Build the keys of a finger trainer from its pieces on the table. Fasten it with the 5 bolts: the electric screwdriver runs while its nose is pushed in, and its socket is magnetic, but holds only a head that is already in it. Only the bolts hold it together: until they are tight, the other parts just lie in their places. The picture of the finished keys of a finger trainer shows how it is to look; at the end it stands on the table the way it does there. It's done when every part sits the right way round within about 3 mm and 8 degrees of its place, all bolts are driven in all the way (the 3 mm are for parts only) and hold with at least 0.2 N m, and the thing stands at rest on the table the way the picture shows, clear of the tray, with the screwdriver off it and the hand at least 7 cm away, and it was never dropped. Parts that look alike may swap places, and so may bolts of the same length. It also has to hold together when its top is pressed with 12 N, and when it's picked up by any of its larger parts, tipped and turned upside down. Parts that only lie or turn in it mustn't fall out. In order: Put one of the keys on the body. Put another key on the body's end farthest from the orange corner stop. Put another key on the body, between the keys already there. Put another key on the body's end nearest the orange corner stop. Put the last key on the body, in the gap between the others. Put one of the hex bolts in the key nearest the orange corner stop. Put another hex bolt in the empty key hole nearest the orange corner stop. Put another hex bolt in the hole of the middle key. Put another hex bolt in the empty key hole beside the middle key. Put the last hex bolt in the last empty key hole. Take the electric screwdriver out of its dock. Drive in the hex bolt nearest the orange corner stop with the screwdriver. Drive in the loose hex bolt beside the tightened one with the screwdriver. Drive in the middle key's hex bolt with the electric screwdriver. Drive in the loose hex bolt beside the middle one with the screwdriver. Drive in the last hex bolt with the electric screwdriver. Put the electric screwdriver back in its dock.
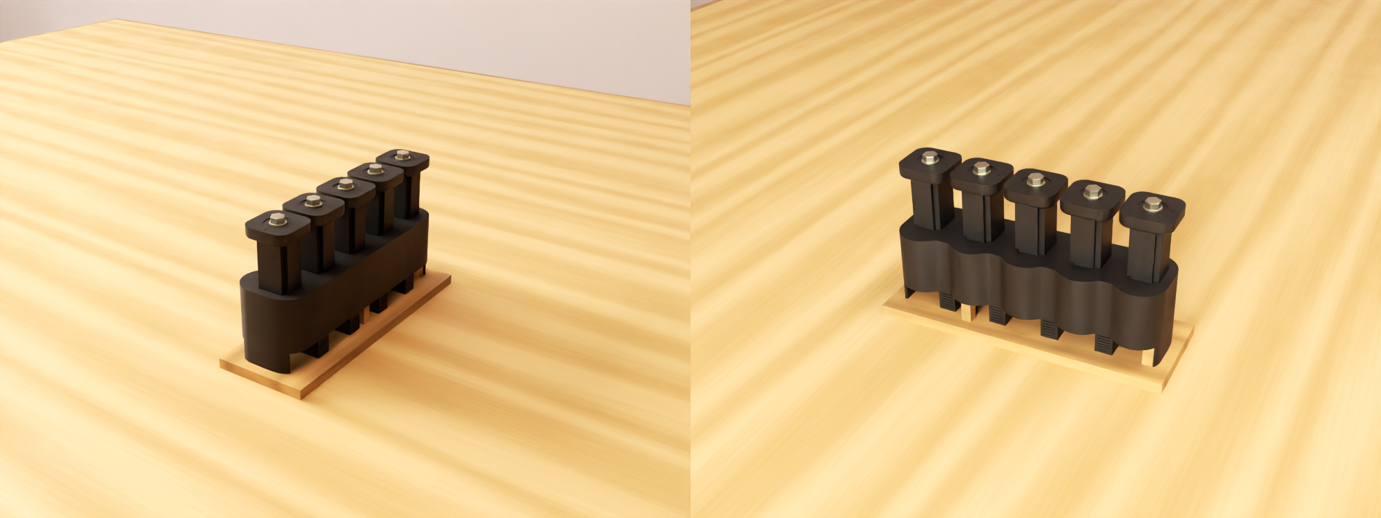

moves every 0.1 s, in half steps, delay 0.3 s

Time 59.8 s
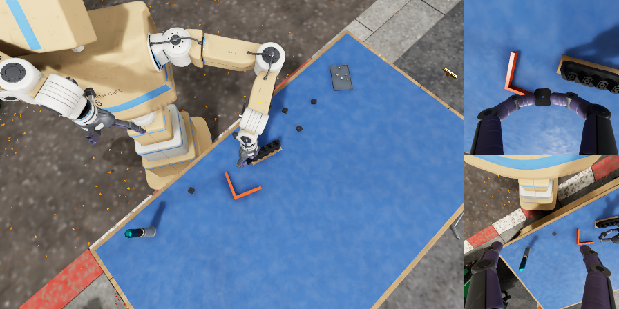C574 R406668311500600502598500521126t500426646i500574647e346601342 L506753315497598482565515574021t500521630i500483630e521670377

L526508533506428519500
L521512526507432519500
L515516522507434519500
L511518517506446515500
L507520512504462509500
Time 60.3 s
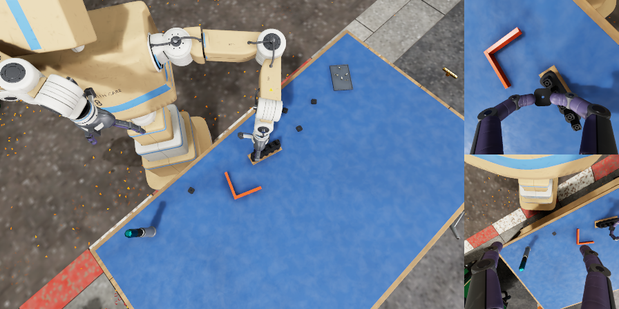C574 R406668311500600502598499521126t500426646i500574647e346601342 L514755324491598483506518598021t500521630i500483630e522669387

L504516509502476506500
L500510506501488502500
hold
L498498501
hold
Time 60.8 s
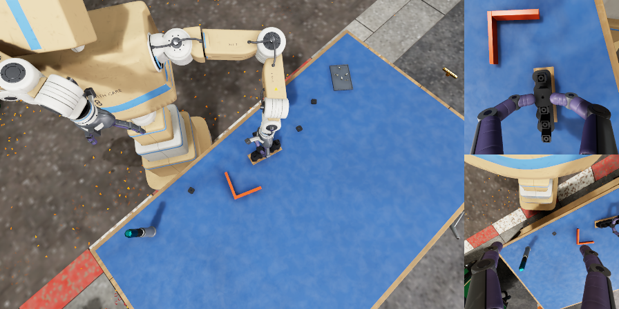C574 R406668311500600502598500521126t500426646i500574647e346601342 L518761329486597483455509589021t500521630i500483630e522669389

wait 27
L496498501501500502500i500505498
L497502499
L497504499t500497499
L497504499
L498502501i500504498
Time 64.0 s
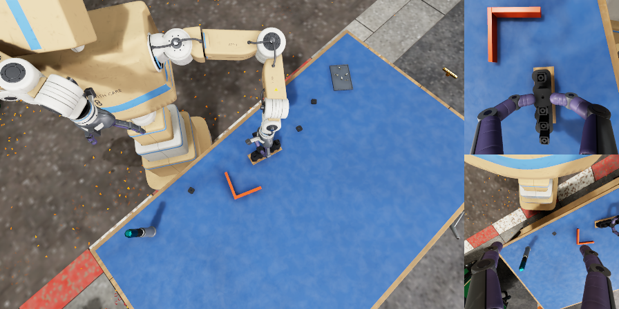C574 R406668311500600502598500521126t500426646i500574647e346601342 L518762329486597482453509588021t500521630i500483630e522669389

L496500501
L496500501
hold
L499498503
L499498503
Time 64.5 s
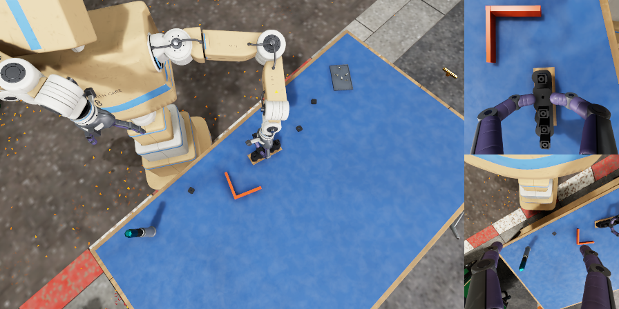C574 R406668311500600502598500521126t500426646i500574647e346601342 L518763328485597483453509588021t500521630i500483630e522670388

hold
hold
hold
hold
hold
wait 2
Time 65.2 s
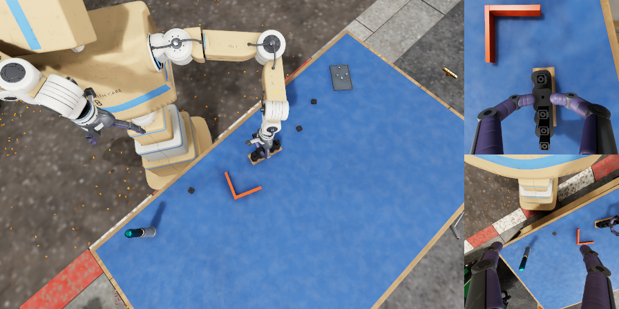C574 R406668311500600502598500521126t500426646i500574647e346601342 L518764328485597483453509588021t500521630i500483630e522670388

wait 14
Lt500497498
hold
hold
hold
hold
hold
hold
hold
hold
hold
L498496501
L500496500501500502500
L499496498499500503500
hold
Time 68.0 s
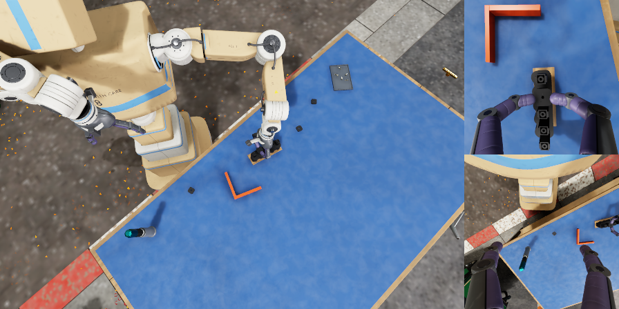C574 R406668311500600502598500521126t500426646i500574647e346601342 L518764328485597483453509588021t500521630i500483630e522670388

L498496501
L500496500499500503500
L503496501498500505500
L503496503498500507500
L501498504500500511500
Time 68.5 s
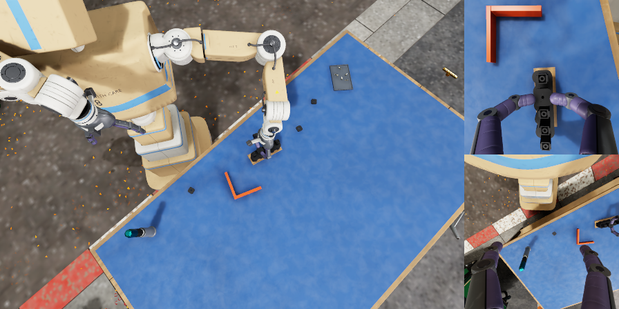C574 R406668311500600502598500521126t500426646i500574647e346601342 L519764328484597482453508588021t500521630i500483630e522670388

L501500502501500514500
L498500501504500516500
L498500501504500516500
L499498503503500512500
L497498503
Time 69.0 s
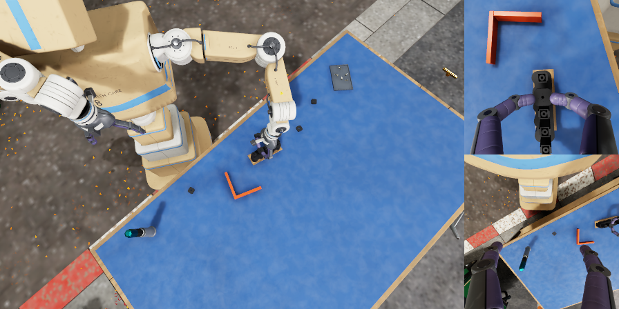C574 R406668311500600502598499521126t500426646i500574647e346601342 L519764328474595482453503588021t500520630i500483630e522671387

hold
hold
hold
hold
hold
hold
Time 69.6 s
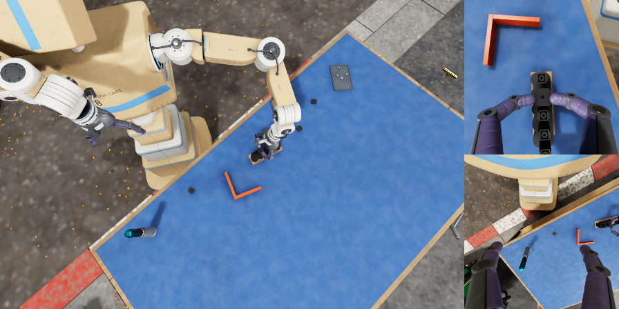C574 R406668311500600502598500521126t500426646i500574647e346601342 L519764328467593484452498588021t500520630i500483630e522673383

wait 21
Lt500498499
Lt500499500i500503499
Lt500499500i500501500
Lt500502500i500498500
Lt500504500i500496500
hold
Lt500502500i500496500
hold
Lt500499500
Lt500504500i500494500
Li500494500
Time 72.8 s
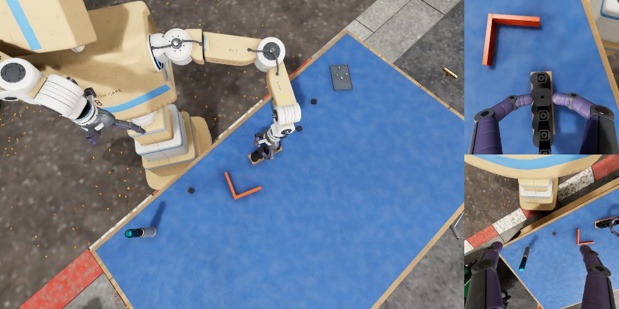C574 R406668311500600502598500521126t500426646i500574647e346601342 L519764328467593484452498588028t500524630i500479630e522673383

L496494501
Lt500502500
L498496501
hold
L496492501
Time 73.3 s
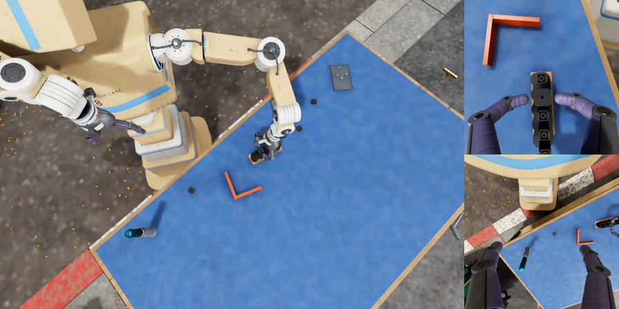C574 R406668311500600502598500521126t500426646i500574647e346601342 L519764328467593484452498588038t500528630i500473631e522673383

L496484501
L498478501
L498472501
L498472501
L496478501
L496484501
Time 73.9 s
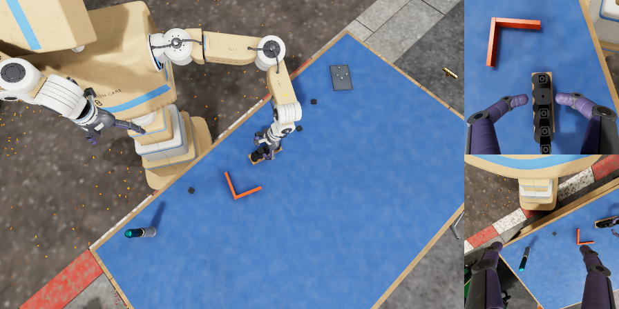C574 R406668311500600502598500521126t500426646i500574647e346601342 L519761328468593484452499588040t500529630i500472631e522672384

hold
hold
hold
hold
hold
hold
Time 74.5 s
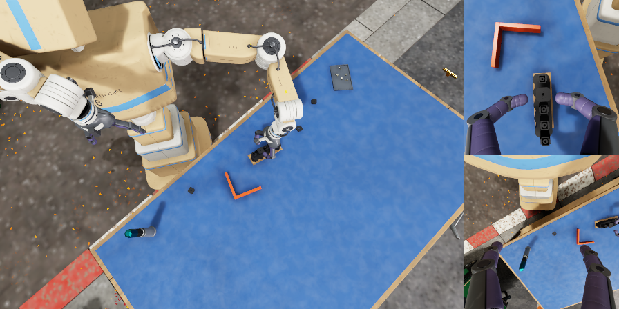C574 R406668311500600502598500521126t500426646i500574647e346601342 L519757328467593484452498588040t500529630i500472631e522670385

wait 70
L499492503
L499486503
L496476501498506501500
L492466501494512500500t500499500i500501500
L484462498487524499500
L475464491482538498500t500498500i500501500
L458468482476552499500t500499500
L445472475470562499500
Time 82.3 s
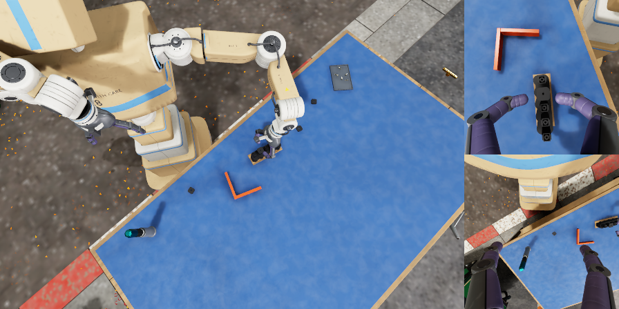C574 R406668311500600502598500521126t500426646i500574647e346601342 L519753328467593483457500590040t500529630i500472631e522669386

L434482470465566499500t500498500i500504499
L427492467464566497500t500496499i500507498
L415500460462564496500t500495498i500509497
L410504458462560496500t500500501i500499501
L405508456462558496500t500502501
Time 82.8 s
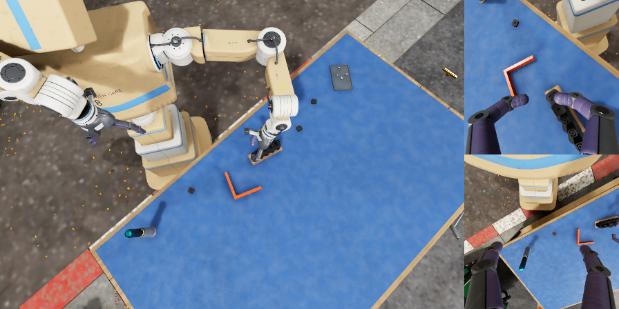C574 R406668311500600502598500521126t500426646i500574647e346601342 L507746322459589480504524597037t500527630i500474630e522668387

L405510456462554496500
L404512454461552494500t500501500i500498501e494518457
L407514455461552494500
L409516456461550494500
L410522458461546494500
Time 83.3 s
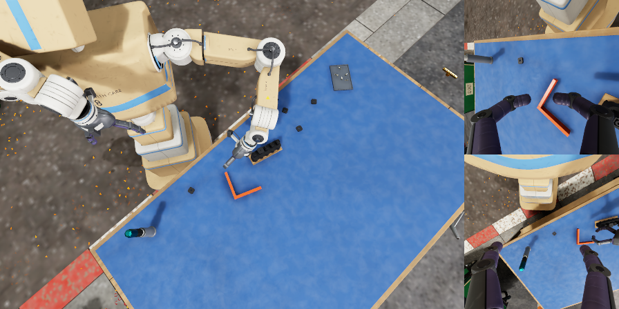C574 R406668311500600502598500521126t500426646i500574647e346601342 L486748312451584476551550570032t500525630i500476630e522672380

L412522457458546493500
L412522457456546492500
L414524457455546490500
L412530457452546489500e467536444
L417534458451546489500
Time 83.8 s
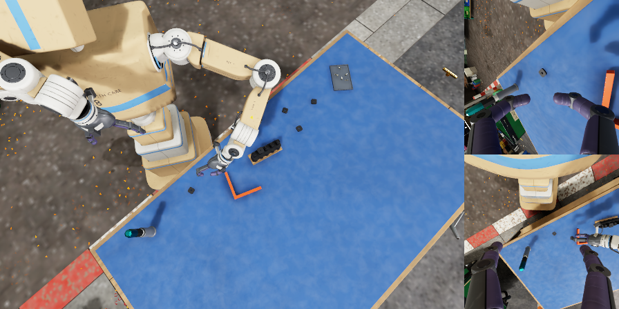C574 R406668311500600502598500521126t500426646i500574647e346601342 L459754298442576472577563511034t500525630i500475631e518680367

L421534458448546488500
L429534462445546485500
L431538467442546484500
L444540473445542487500
L457544483452536487500
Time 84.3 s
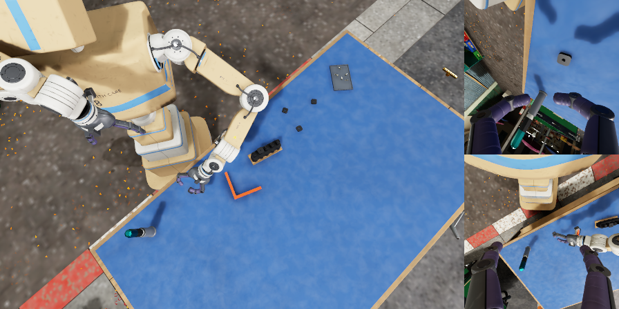C574 R406668311500600502598500521126t500426646i500574647e346601342 L438762287435569468575550457034t500525630i500475631e508690352

L472540490461526490500
L484536493474518493500
L493526498486508497500
L496516501495502498500
L499506503
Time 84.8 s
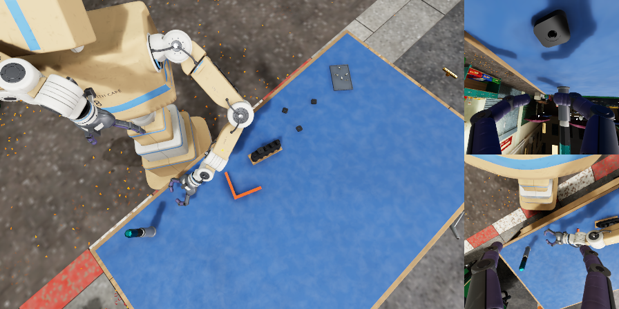C574 R406668311500600502598500521126t500426646i500574647e346601342 L422774279429560463551507414034t500525630i500475631e497700345

hold
L498498501
hold
hold
hold
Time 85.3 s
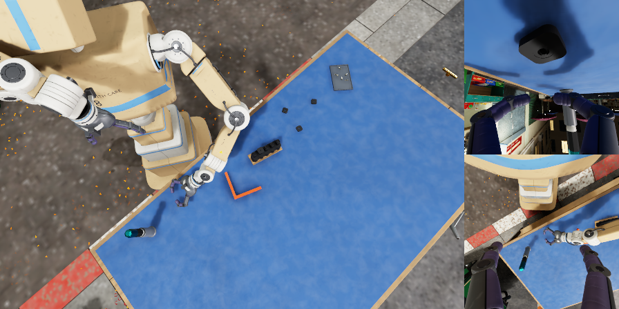C574 R406668311500600502598500521126t500426646i500574647e346601342 L422778278428559462547501412034t500525630i500475631e495703344

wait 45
L499494503501498497500
L500492504503496497500
L504490505508494493500
L509488507513490489500
L514486509516486485500
L517486510519482482500
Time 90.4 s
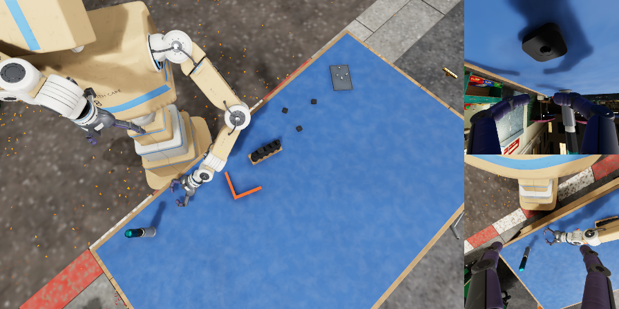C574 R406668311500600502598500521126t500426646i500574647e346601342 L422778278430560462549501413034t500525630i500475631e495702344

L522488513520480479500e509468486
L527494515520480479500
L530498516520478479500
L532500515520478479500
L530504516518478480500
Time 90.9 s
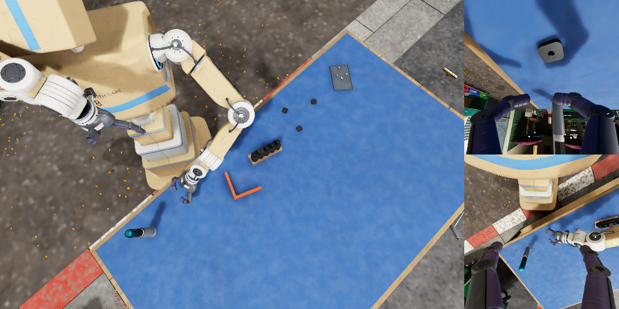C574 R406668311500600502598500521126t500426646i500574647e346601342 L427775281445574463561506421034t500525630i500475631e499696343

L525510514517476478500
L520514513515478479500
L517516510512480480500
L511518506509484486500
L506518504508488488500
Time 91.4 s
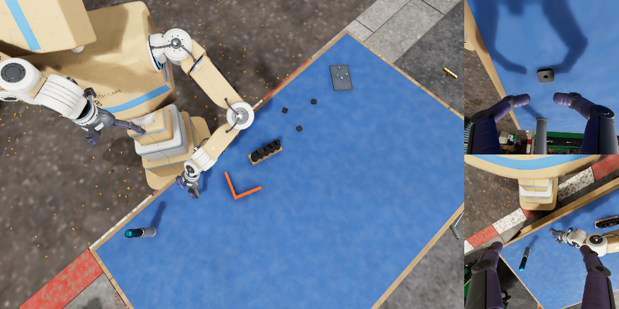C574 R406668311500600502598500521126t500426646i500574647e346601342 L437778285470590468579505439034t500525630i500475631e498692339

L501516504505492491500
L499510503
L499504503
hold
hold
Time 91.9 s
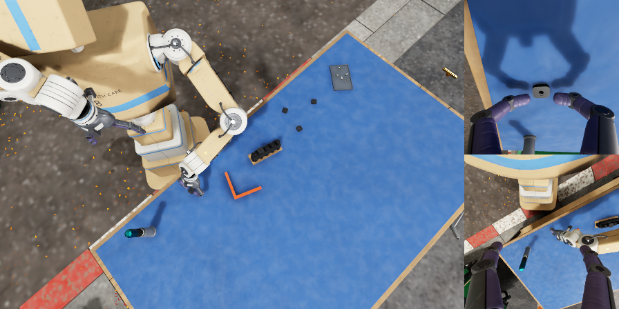C574 R406668311500600502598500521126t500426646i500574647e346601342 L440782287483594471586500448034t500525630i500475631e493693335

hold
hold
L498498501
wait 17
L497502503
L497504503t500494500i500505500
L497502503
Li500505500
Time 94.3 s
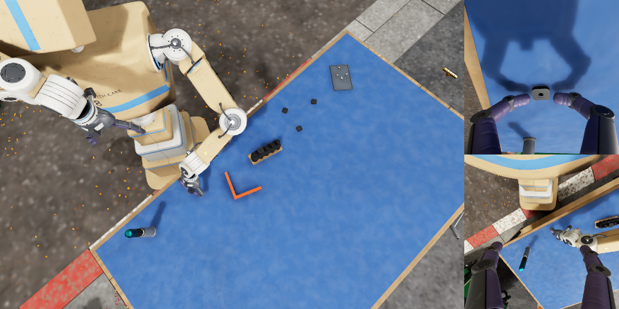C574 R406668311500600502598500521126t500426646i500574647e346601342 L440784287483594471586500449034t500525630i500475631e492693335

Lt500498500i500505500
Lt500501500i500505500
L498498501t500502500i500502499
Lt500500499i500504498
Lt500498498i500504497
Lt500496499i500505498
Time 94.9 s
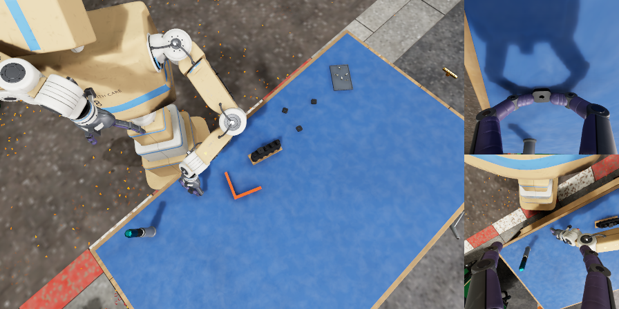C574 R406668311500600502598500521126t500426646i500574647e346601342 L440784287483594471586500449023t500521630i500481631e492694335

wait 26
L496496501
L499492503
L501482504t500496498
L507472506500502500500i500505498
L520460513501506497500
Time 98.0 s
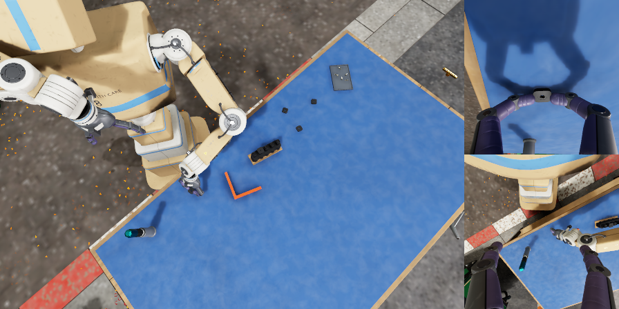C574 R406668311500600502598500521126t500426646i500574647e346601342 L440784287483594472586500449021t500520630i500482630e492694335

L535450523500508496500
L550444529502510495500i500506498
L563442535502514495500
L574446540502514495500e555450547
L580454544502512495500
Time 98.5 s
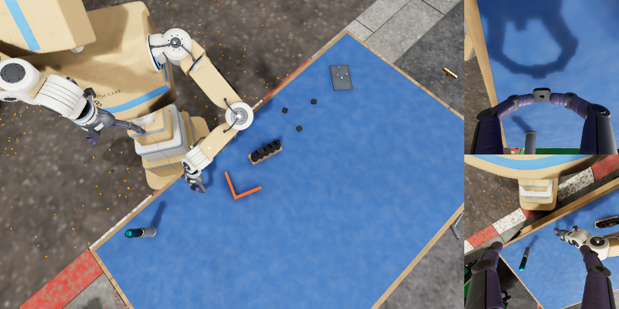C574 R406668311500600502598499521126t500426646i500574647e346601342 L446775291484595472583498445021t500520630i500482631e498689338

L580460546502512495500
L582464543502512495500
L582470543502510495500
L585474546500510496500
L586476550501510497500
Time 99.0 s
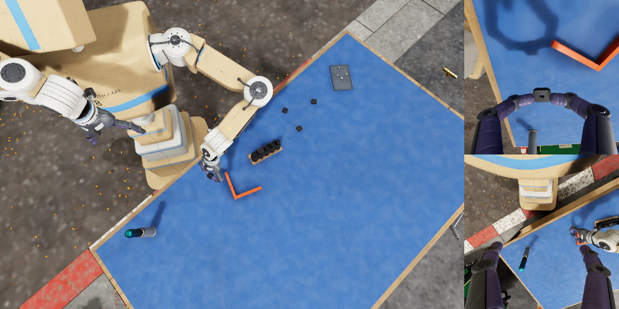C574 R406668311500600502598500521126t500426646i500574647e346601342 L467763301485596475576495435021t500520629i500482631e512677352

L589478551503510497500
L589480551502510495500
L586484548500510496500
L584488548500508496500
L588490549502510495500
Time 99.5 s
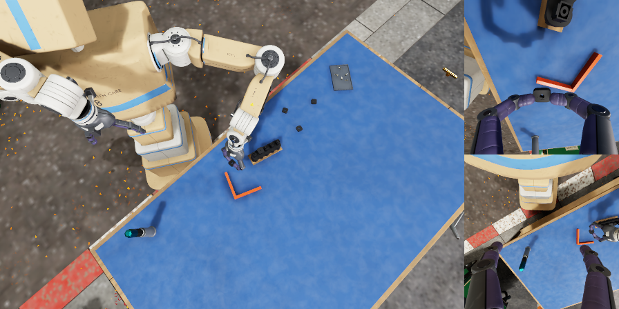C574 R406668311500600502598500521126t500426646i500574647e346601342 L491757314486597478569493428021t500520629i500482631e521670374

L588490547503510497500
L588492547503510497500
L584498548502512495500i500506497
L581502547502514493500
L575512543502514493500
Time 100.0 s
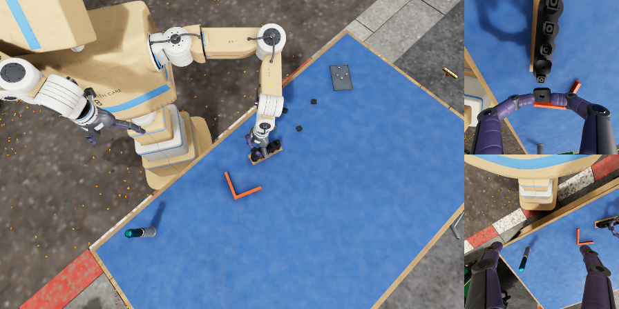C574 R406668311500600502598499521126t500426646i500574647e346601342 L515754327487597480562492422021t500520629i500482631e522667390

L566522536502514495500
L550524528502512495500
L532522520500508496500
L515516511500504496500
L504510505t500497499
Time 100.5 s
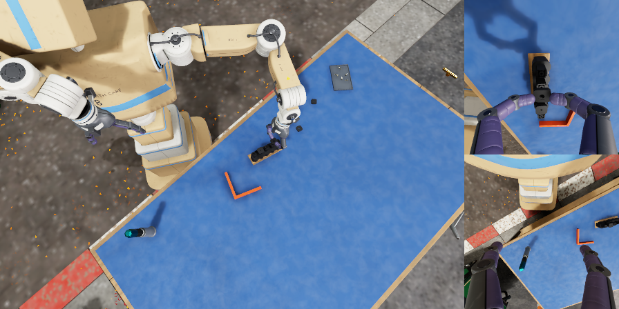C574 R406668311500600502598499521126t500426646i500574647e346601342 L535758337488598483552491415021t500520629i500482631e522667394

hold
hold
hold
hold
hold
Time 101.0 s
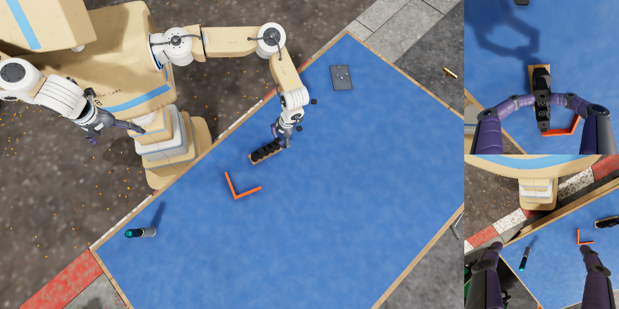C574 R406668311500600502598500521126t500426646i500574647e346601342 L540762340490598484549491413021t500520630i500483631e522668393

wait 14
Lt500496498
hold
hold
hold
hold
hold
hold
hold
hold
hold
hold
hold
L496498501t500497499
L496500501502500495500i500505498
L494502502503500492500
L494502502502500495500i500504498
L496502501501500497500
hold
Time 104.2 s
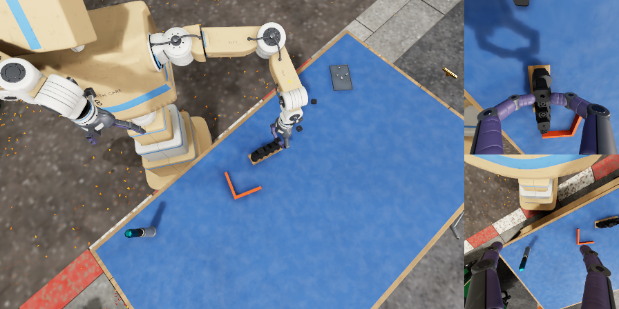C574 R406668311500600502598500521126t500426646i500574647e346601342 L540763340492599485549491413021t500520630i500483631e522668393

L498500501
hold
L497498503
L497498503
hold
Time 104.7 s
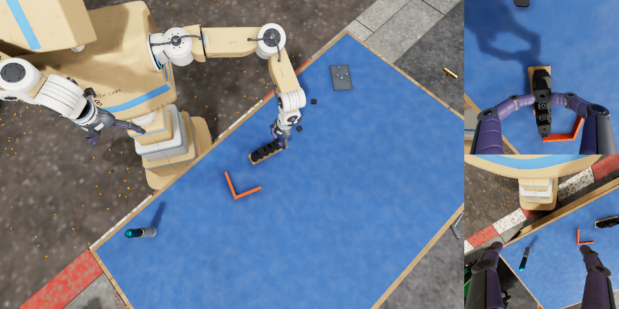C574 R406668311500600502598500521126t500426646i500574647e346601342 L539764340494599486548491413021t500520630i500483631e522668392

hold
hold
hold
hold
hold
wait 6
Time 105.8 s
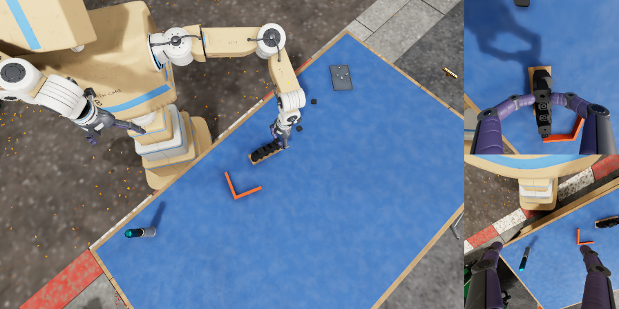C574 R406668311500600502598500521126t500426646i500574647e346601342 L539764340494599486548491413021t500520630i500483631e522668392

hold
hold
hold
hold
hold
hold
hold
hold
hold
Li500503499
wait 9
Lt500497498
hold
L498496501501500497500
L497494499500500496500
hold
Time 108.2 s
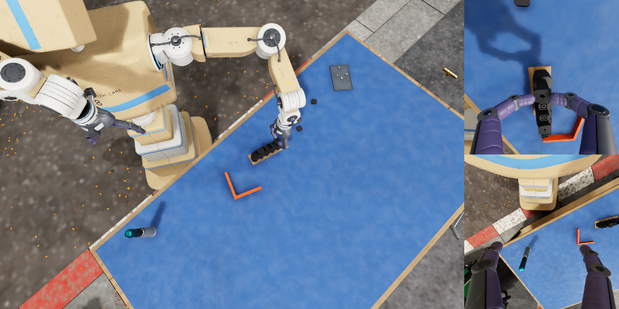C574 R406668311500600502598500521126t500426646i500574647e346601342 L539764340494599486548491413021t500520630i500483631e522668392

L499496498i500504498
hold
L501496502499500503500
L503496501498500505500
L503498503498500507500
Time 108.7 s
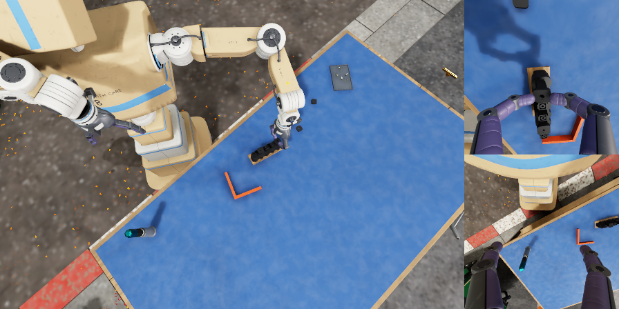C574 R406668311500600502598500521126t500426646i500574647e346601342 L540764339496599486548490413021t500520629i500482631e522668392

L501500504502502510500
L499500503503500514500
L498498501504500516500
L496498501503500514500t500498499
L496498501501500508500
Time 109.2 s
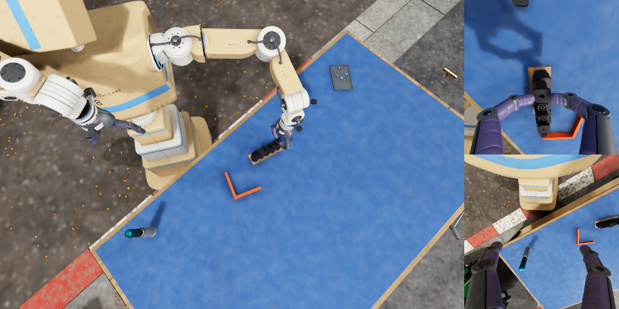C574 R406668311500600502598500521126t500426646i500574647e346601342 L541764340489598487548494413021t500520629i500482631e522669390

hold
hold
hold
hold
hold
hold
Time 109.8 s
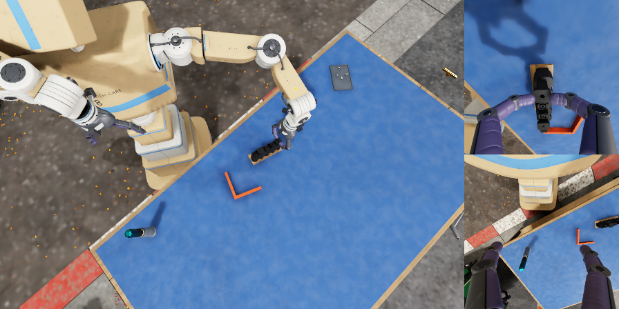C574 R406668311500600502598500521126t500426646i500574647e346601342 L540764340481597488549499413021t500520630i500482631e522670385

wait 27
Lt500498499i500503499
Lt500499500i500501500
Lt500502500i500498500
Lt500504500i500496500
hold
Lt500502500i500496500
hold
hold
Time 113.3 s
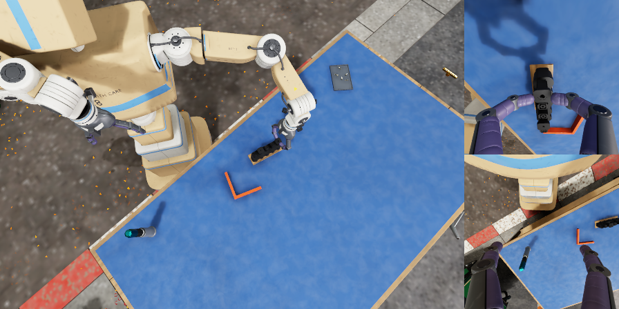C574 R406668311500600502598500521126t500426646i500574647e346601342 L540765340481597488549499413026t500523630i500480631e522670385

Lt500505500i500494500
hold
L496494501
hold
L496496501
hold
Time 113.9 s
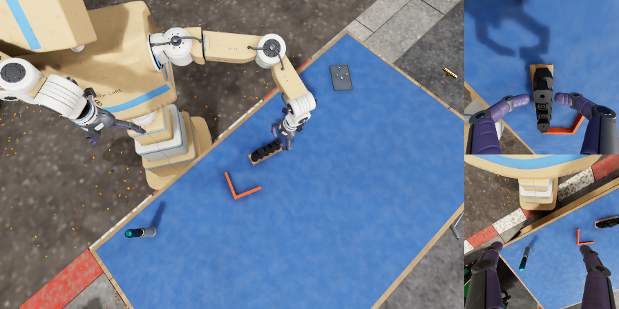C574 R406668311500600502598500521126t500426646i500574647e346601342 L540765340481597488549499413038t500528630i500473631e522670385

L496494501
L496486501
L497478503
L497472503
L496472501
L496476501
L496482501
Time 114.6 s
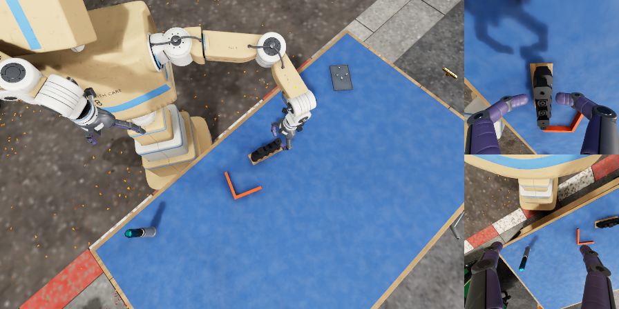C574 R406668311500600502598500521126t500426646i500574647e346601342 L540762340481597488549499413040t500529630i500472631e522670386

hold
hold
hold
hold
hold
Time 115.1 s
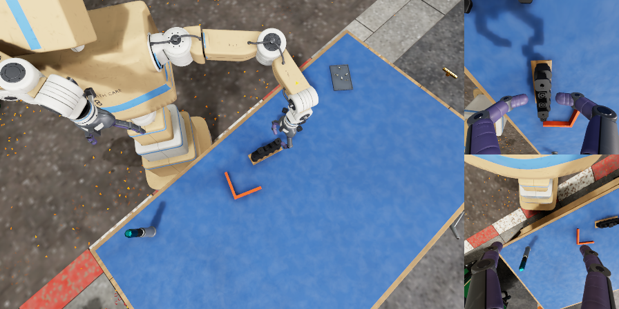C574 R406668311500600502598500521126t500426646i500574647e346601342 L540758340481597488549499413040t500529630i500472631e522668387

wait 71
L496494501
L495488498496496501500
L493482492493492503500
L491478482491486504500
L488476470485482506500
L484474459482478509500
L479474448480476510500
L475480437479474513500
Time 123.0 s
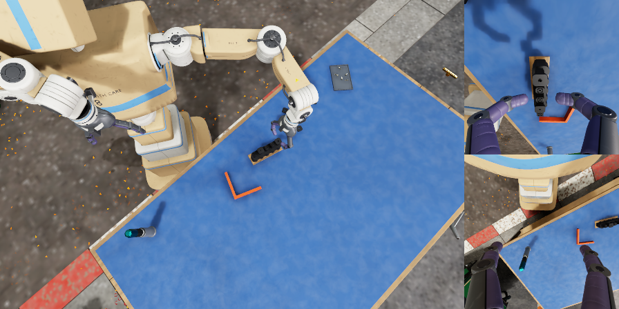C574 R406668311500600502598500521126t500426646i500574647e346601342 L539755337480596483554496416040t500529630i500472631e522667389

L473486431479474513500
L472490423477474513500
L471494421478476515500
L469498417479476517500
L471500421479476517500
